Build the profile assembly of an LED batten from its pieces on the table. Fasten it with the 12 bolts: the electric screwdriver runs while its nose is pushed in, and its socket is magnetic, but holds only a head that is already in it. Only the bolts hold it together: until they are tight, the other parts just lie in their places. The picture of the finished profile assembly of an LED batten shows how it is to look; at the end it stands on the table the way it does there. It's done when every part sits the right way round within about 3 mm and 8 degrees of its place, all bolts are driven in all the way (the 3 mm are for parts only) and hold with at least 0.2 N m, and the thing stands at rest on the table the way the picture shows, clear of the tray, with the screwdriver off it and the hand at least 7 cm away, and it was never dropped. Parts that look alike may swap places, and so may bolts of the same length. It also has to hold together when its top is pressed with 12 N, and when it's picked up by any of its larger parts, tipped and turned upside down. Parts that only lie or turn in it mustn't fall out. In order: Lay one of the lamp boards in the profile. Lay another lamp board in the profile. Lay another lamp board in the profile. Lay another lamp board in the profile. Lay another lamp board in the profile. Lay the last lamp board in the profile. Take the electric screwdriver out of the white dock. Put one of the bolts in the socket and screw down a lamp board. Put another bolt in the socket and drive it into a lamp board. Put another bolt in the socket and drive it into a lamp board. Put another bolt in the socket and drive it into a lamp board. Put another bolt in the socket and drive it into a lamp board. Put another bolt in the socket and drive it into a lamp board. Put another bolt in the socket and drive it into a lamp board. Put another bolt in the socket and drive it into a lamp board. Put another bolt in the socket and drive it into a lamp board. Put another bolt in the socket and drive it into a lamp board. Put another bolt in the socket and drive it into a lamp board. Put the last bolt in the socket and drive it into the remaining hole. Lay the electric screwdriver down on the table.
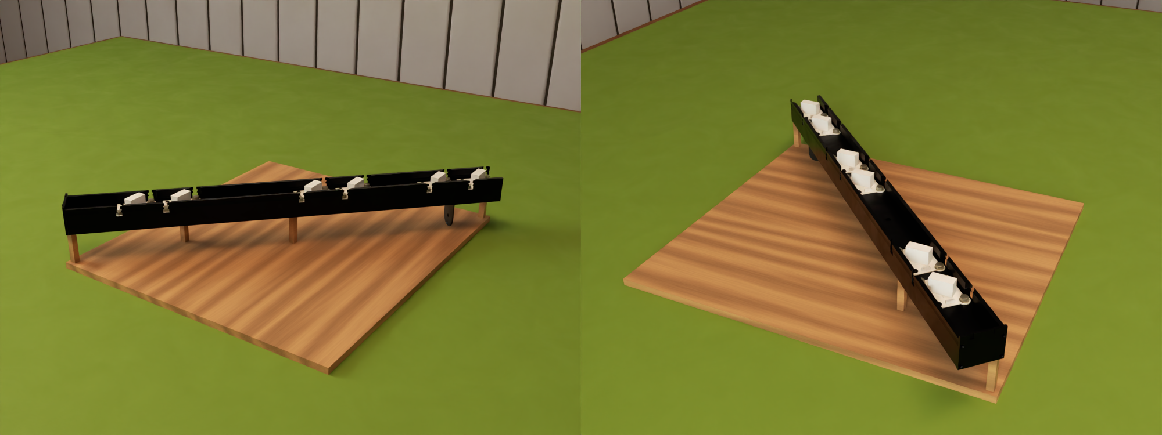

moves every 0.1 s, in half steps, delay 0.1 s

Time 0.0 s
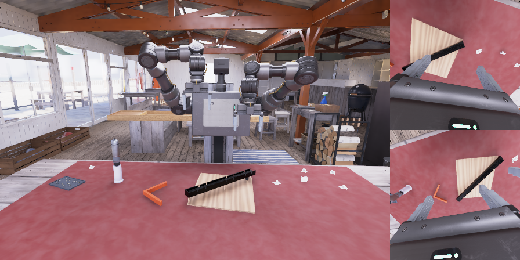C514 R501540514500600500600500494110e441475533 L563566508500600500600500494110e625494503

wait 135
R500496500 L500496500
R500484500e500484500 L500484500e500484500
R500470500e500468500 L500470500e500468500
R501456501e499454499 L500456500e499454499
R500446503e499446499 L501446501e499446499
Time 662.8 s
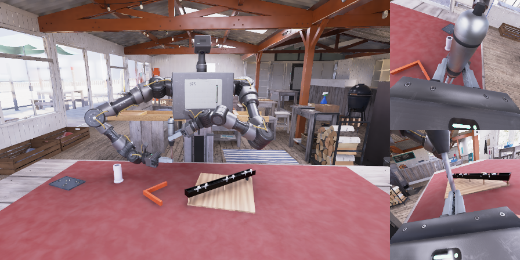C514 R469609517597500476476500403003e365554535 L465578517412547498497499600036e581574509

R500506500
R500500500
hold
hold
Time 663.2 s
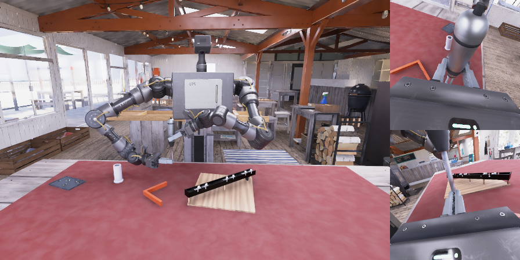C514 R469610517597500477477500403003e365555535 L465578517412547498497500600036e581574510

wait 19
R501498501500500500515
R501498501500500500508 L501498501
R496498501 L501494501
R487500504500500500497 L500484500
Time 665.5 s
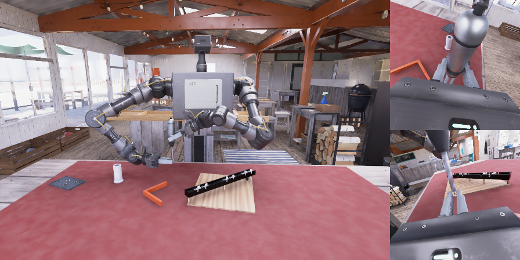C514 R469610517597500477477500403018e365555535 L465578517412548498497500600036e581574509

R476502506 L500476500
R466502510 L500474500
R463500509 L500478500
R477500507
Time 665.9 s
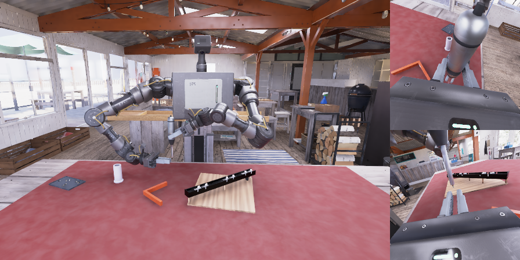C514 R463610518597500477477500403011e363552537 L465575517412548498497500600036e580570506

R491500502500500500497 L501494501
hold
hold
L500498500
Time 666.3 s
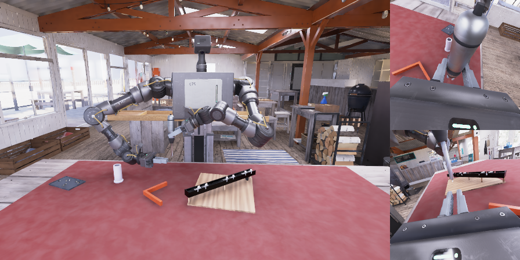C514 R461610519597500477477500403010e362551538 L465574517412547498497500600036e580570506

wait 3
R501498501500500500504
hold
hold
R500500500500500500497
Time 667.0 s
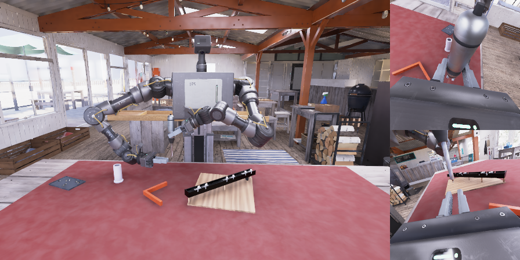C514 R462610519597500477477500403014e362551538 L465574517412547498497500600036e580570506

hold
hold
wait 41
R499500501 L504498499
R490500501 L519498497
